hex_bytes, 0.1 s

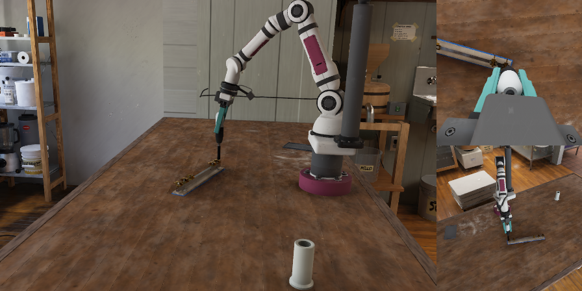R 8 316 1457, -23 97 3, 25 3 97, 30. Camera 470, 1 25 97, 100 -2 0

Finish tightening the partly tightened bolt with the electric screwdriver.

8047F7808800800800BF7
